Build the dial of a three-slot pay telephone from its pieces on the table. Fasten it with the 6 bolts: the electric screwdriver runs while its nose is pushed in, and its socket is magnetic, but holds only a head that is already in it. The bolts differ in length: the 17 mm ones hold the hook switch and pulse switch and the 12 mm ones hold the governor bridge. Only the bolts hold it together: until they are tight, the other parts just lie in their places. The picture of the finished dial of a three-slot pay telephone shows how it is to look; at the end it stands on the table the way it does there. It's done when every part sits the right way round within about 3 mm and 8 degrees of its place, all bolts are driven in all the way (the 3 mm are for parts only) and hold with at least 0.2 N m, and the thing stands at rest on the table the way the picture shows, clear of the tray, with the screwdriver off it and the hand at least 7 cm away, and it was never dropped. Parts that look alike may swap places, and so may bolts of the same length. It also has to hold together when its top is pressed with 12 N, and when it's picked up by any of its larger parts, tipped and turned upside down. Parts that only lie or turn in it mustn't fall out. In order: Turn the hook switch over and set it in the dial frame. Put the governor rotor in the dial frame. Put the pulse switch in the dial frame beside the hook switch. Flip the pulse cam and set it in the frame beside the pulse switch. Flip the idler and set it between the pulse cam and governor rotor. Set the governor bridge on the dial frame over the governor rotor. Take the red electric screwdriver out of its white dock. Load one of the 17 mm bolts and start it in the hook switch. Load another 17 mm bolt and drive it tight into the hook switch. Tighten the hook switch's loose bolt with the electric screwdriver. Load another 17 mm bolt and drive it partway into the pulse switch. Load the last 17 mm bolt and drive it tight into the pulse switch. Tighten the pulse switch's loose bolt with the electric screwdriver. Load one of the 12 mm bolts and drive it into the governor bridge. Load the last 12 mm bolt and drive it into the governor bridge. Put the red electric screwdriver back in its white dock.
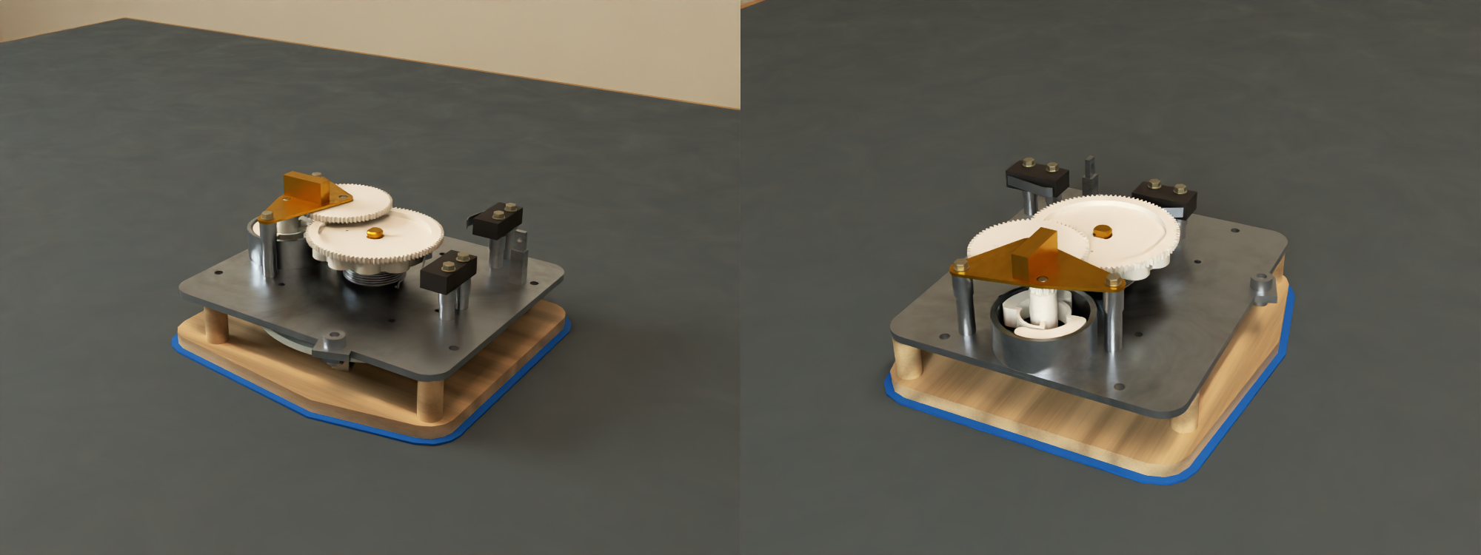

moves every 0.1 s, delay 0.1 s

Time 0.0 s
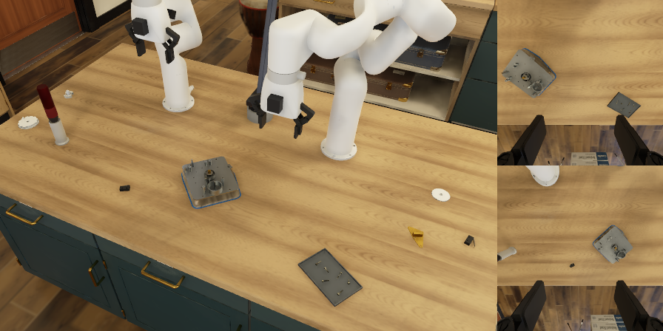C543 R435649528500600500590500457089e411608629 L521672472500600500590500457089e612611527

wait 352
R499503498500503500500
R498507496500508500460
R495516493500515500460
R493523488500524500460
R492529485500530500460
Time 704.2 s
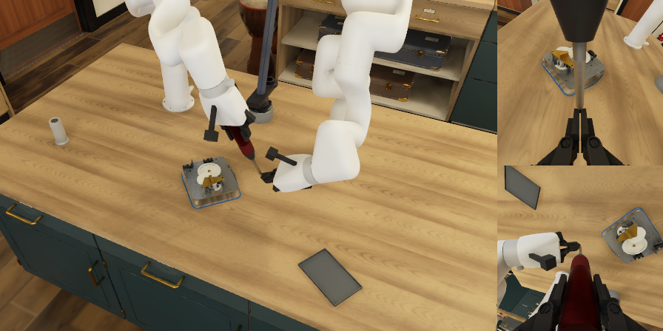C543 R494674471533594510413526542036e438618565 L514718476431558543535475590002e576605520

R501502500
R501502500
R500499500 L500499500
hold
hold
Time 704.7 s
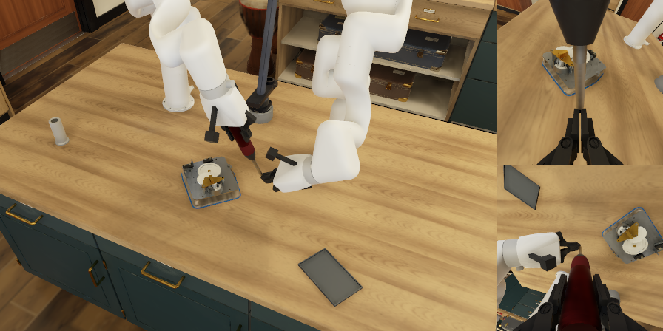C543 R495674471533594510413526542036e438618565 L514718476431559543535475590002e576605520

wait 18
R499500500
R499500500501502500500
R500500500503508501500
R500500500505514502500
R501500501506516503500
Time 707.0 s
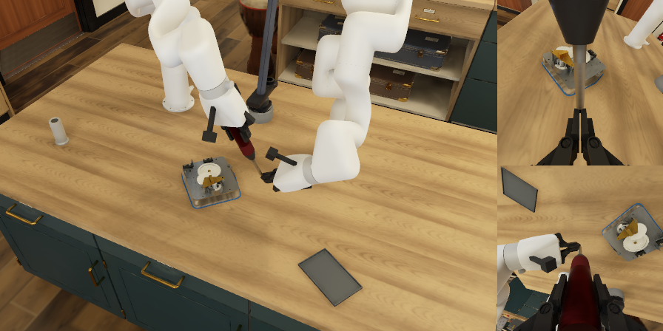C543 R494674471533594510417524550036e438618565 L514718476431559543535475590002e576605520

R500500501506517503500
R500501500506516503500
R500501500506516502500
R500501500506517502500
R501500501506517503500
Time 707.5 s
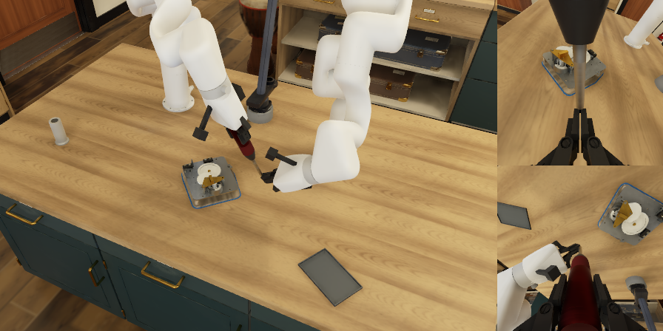C543 R494674471533594511436514576036e439618565 L514718476431559543535475590002e576605520

R501500501506516503500
R500500500506516502500
R500500500506516502500
R501500501506516503500
R500500501506516503500
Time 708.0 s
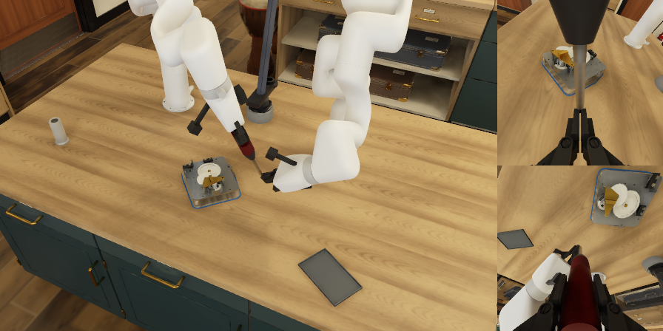C543 R495674471532594511463502593036e440618565 L514718476431559543535475590002e576605520

R499500500506516502500
R500500500506516502500
R501500501505513502500
R501500500503507501500
R500500500
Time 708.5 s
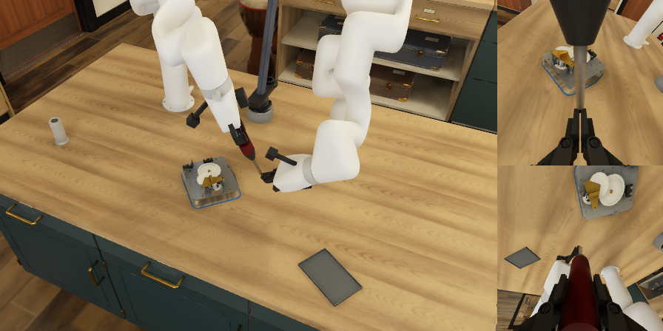C543 R495674471531594511490491599036e441618565 L514718476431559543535475590002e576605520

R500499500501500500500
hold
hold
R499499500500500500500
hold
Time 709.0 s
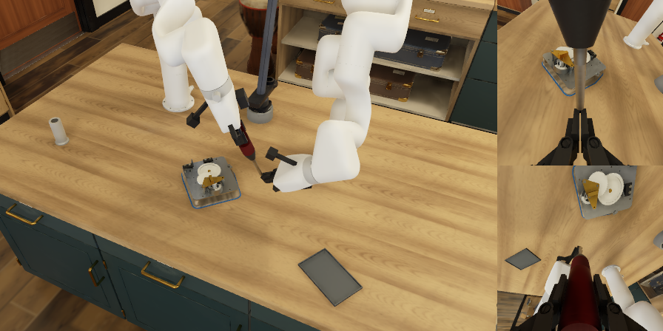C543 R495674471531594512491491599036e441618565 L514718476431559543535475590002e576605520

hold
R500499500
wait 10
L500501500500500500514
L500501500500500500503
hold
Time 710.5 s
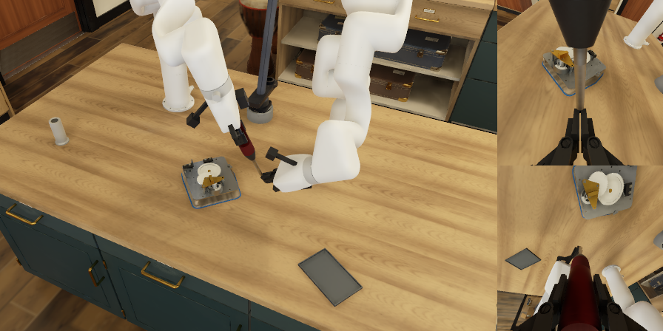C543 R495674471531594512491491599036e441618565 L514718475431559543535475590002e576605520

R499495499
R497492499
R495488500500499500500
R494487501499497500500 L500499500
R493488503496492501500 L501499500501499502500
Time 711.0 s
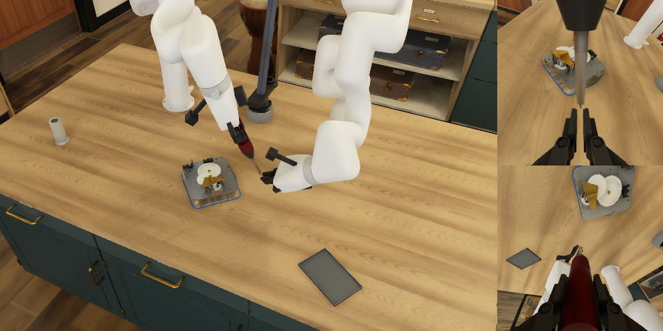C543 R493672471531594512490491599036e441618565 L514718476431558543535475590008e576605520

R491492506494485503500 L501498499501498505500
R490496510492479505500 L503497498502497509500
R490498513490475506500 L503495497503497512500
R490499515490472507500 L505495496503496513500
R490500515491472507500 L503496497503496512500
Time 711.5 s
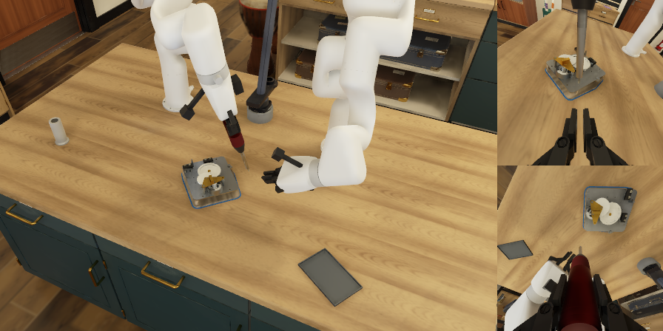C543 R489669475521598508460501592036e440614571 L515717475423548542535477591008e577606517

R489502515493472507500 L503498498503497509500
R489500514493473508500 L501498499502498506500
R489501513494474508500
R491503511496478507500 L500500500500500501500
R493507508498484505500
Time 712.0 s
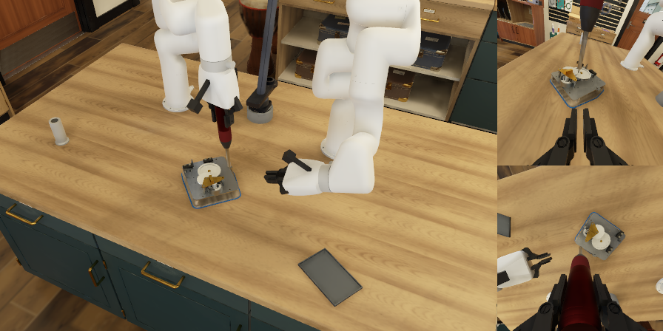C543 R483670483504600500419504558036e439608582 L517715474415535539533478592008e578608512

R497509505499490503500
R499511502
R500510500
R500507500
R500505499499500500500
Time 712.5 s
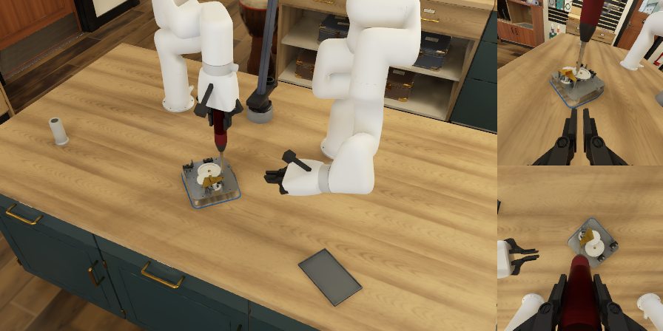C543 R481675486499600498410500543036e439607585 L516715474415535539534478592008e578608511

hold
hold
hold
hold
hold
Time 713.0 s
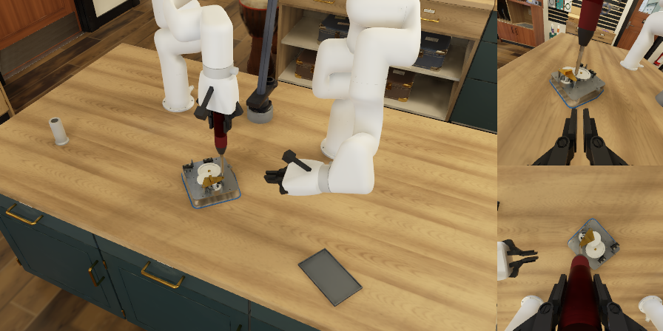C543 R481677485499600497410500543036e439607585 L516715474415535539534478592008e578608511

hold
hold
hold
hold
hold
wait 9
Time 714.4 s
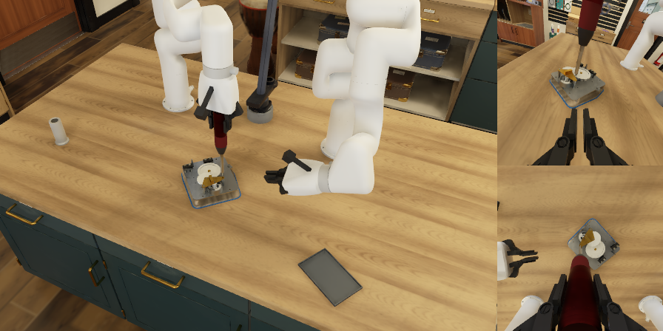C543 R481677485499600497410500543036e439607585 L516715474415535539534478592008e578608511

hold
hold
hold
hold
hold
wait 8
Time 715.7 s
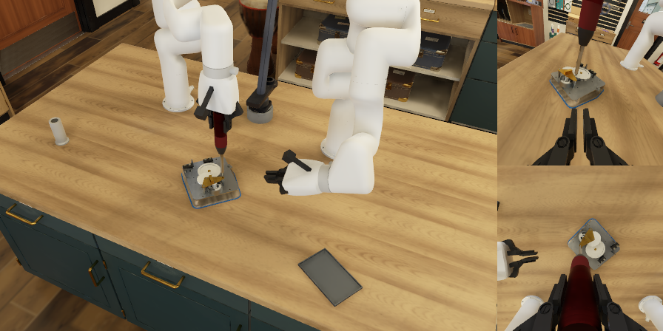C543 R481677485499600497410500543036e439607585 L516715474415535539534478592008e578608511

hold
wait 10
R500500501
R500501501
R500501500
R500501500
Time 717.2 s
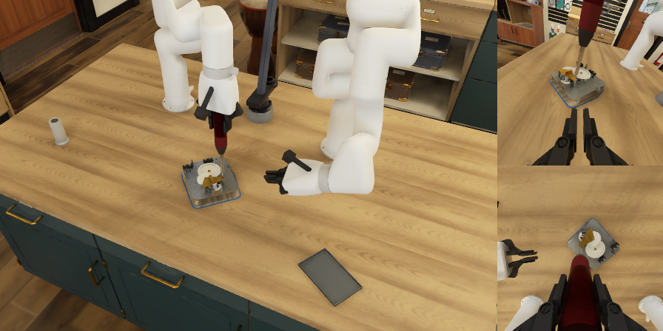C543 R481677486499600497410500543036e439607585 L516715474415535539534478592008e578608511

R500502501
R500502501
R501500500
R500501500
R500502500
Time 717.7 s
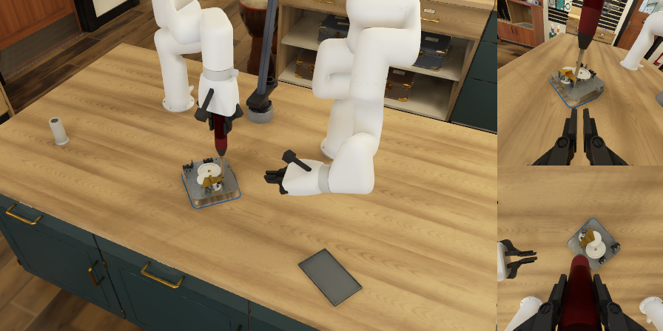C543 R481679486499600497410500543036e439607585 L516715474415535539534478592008e578608511

R499502501
R500501500
R500501500
R500499500
hold
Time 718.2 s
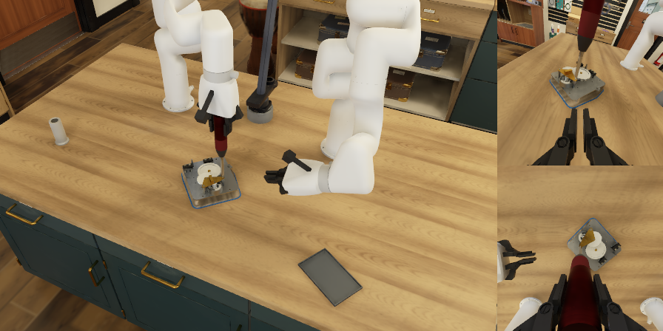C543 R481680486499600497410500543036e439607585 L516715474415535539534478592008e578608511

hold
hold
hold
hold
hold
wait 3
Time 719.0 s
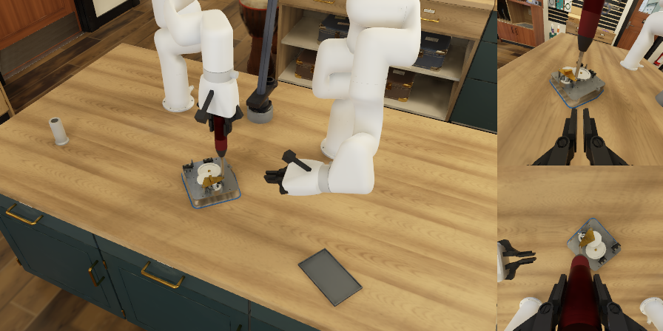C543 R481680486499600497410500543036e439607585 L516715474415535539534478592008e578608511

R500500500
R500501500
R500502500
R500501500
R500501500
R500501500
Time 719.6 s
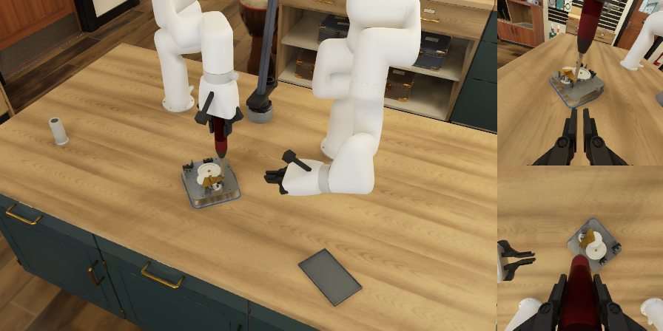C543 R481681486499600497410500543036e439607585 L516715474415535539534478592008e578608511

R500502500
R500502500
R500499500
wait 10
R500501500
R500503500
R500504500
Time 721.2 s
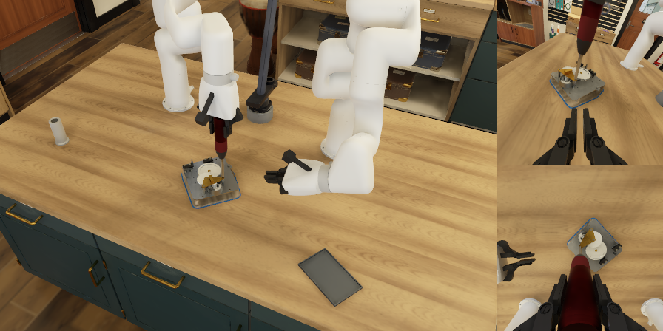C543 R481682486499600497410500543036e439607585 L516715474415535539534478592008e578608511

R500505500
R500506500
hold
R500505501
R500506501
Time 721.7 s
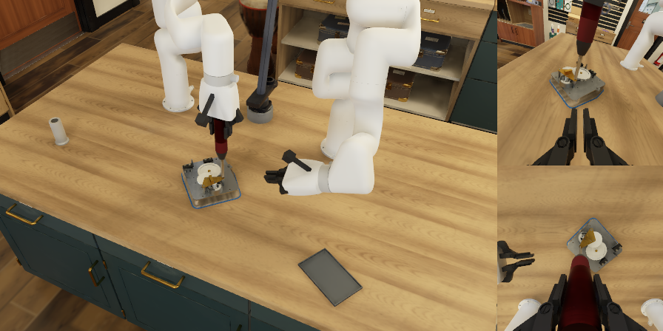C543 R481682485499600497410500543036e439607584 L516715474415535539534478592008e578608511

R500506501500500500500
hold
R500506500
hold
R499506501
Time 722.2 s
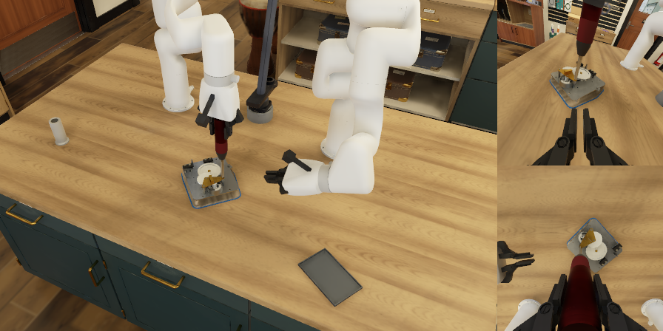C543 R481683485498600497410500543036e439607584 L516715474415535539534478592008e578608511

R499506501
hold
R500507500
hold
hold
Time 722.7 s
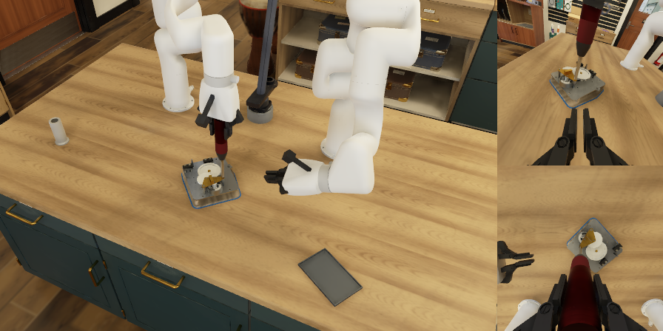C543 R481683485498600498410500543036e439607584 L516715474415535539534478592008e578608511

hold
R499507501
hold
hold
hold
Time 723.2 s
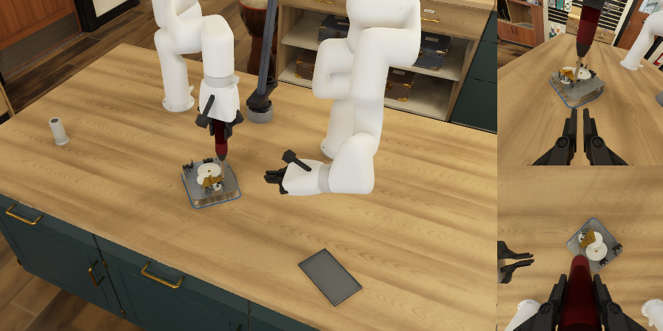C543 R481683485498600497410500543036e439607584 L516715474415535539534478592008e578608511

hold
R500507501
hold
hold
hold
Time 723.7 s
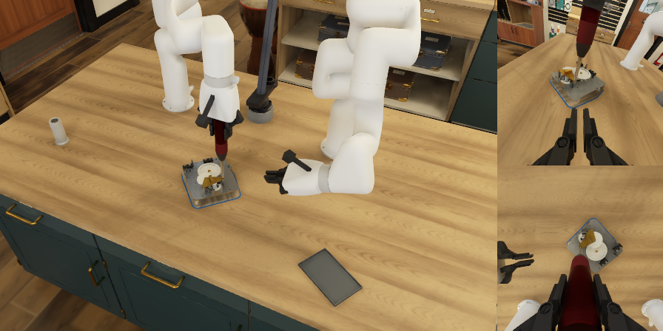C543 R481683486498600497410500543036e439607584 L516715474415535539534478592008e578608511

hold
R500507501
hold
hold
R499507501
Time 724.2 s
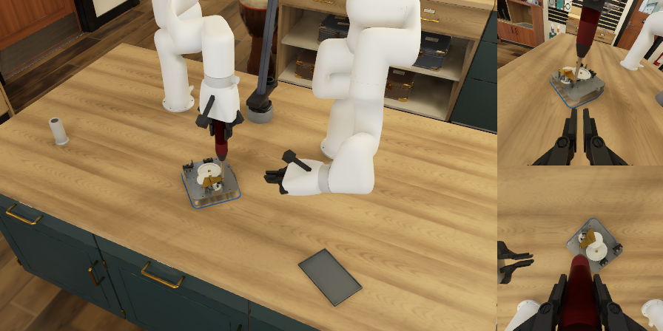C543 R481683486498600497410500543036e439607584 L516715474415535539534478592008e578608511

hold
hold
hold
hold
R500507501
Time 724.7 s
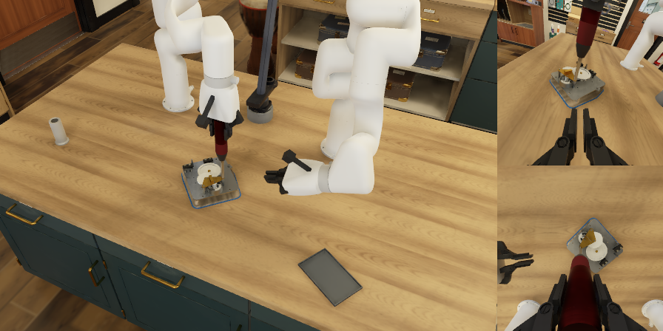C543 R481684486498600497410500543036e439607584 L516715474415535539534478592008e578608511

hold
hold
hold
hold
hold
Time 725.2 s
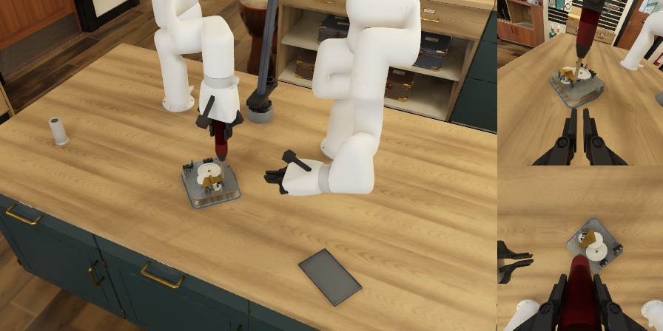C543 R481684486498600497410500543036e439607584 L516715474415535539534478592008e578608511

hold
hold
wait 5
R499505501 L504497498
R499503501 L508493496500500500540
R499498501 L515487492500500500540
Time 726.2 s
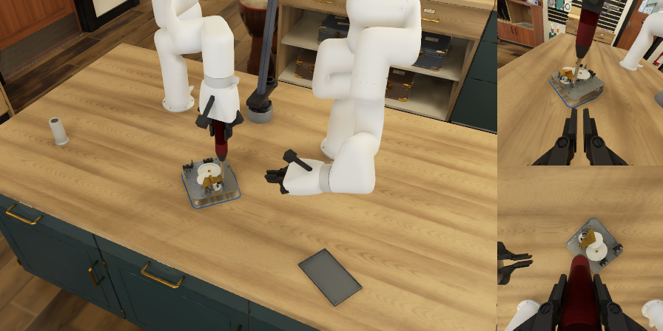C543 R481684486498600497410500543036e439607584 L518714473415535539534478592008e579608512

R499493501 L520482491500500500540
R500486501 L524479489500500500540
R500477500 L522480491500501500540
R498471497 L517485492500500500535
R491472497 L510490496
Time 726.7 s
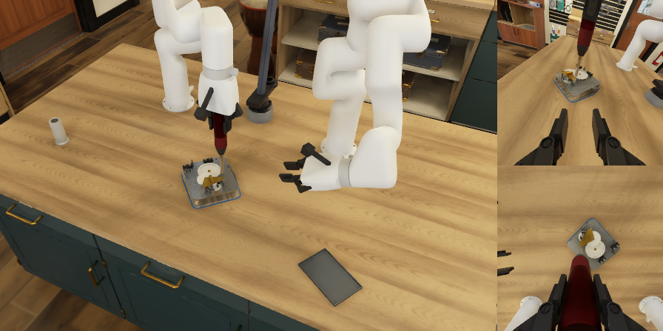C543 R481677486499600497410500543036e439607585 L528704468415535539533479592039e581606517

R477477494
R464484491 L501499499
R455493490 L500500500
R451496491
R450498495
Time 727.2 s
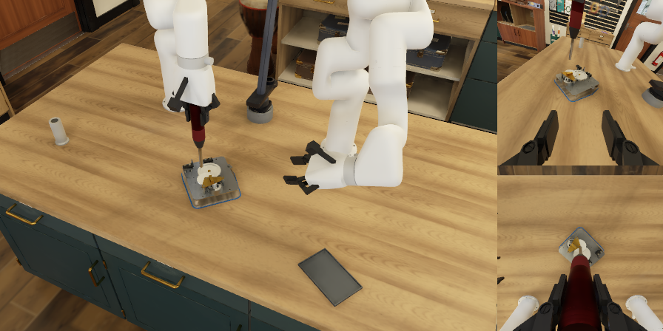C543 R463668482499600497410500543036e436606586 L530703468415535539533479592060e581605518

R449499498
R449499499
R447499501
R448499502
R448498504
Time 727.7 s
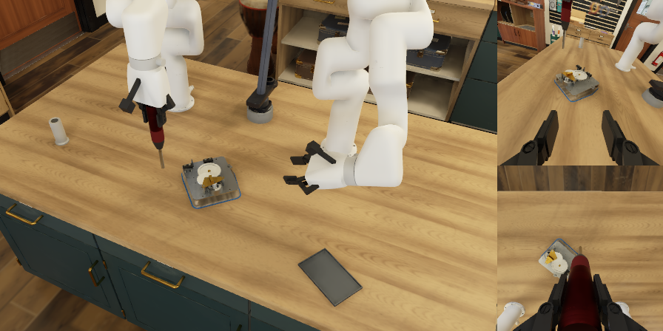C543 R435669481499600497410500543036e432605589 L530703468415535539534479592060e581605518

R450498507
R449498510
R449499512
R453498513
R453497516
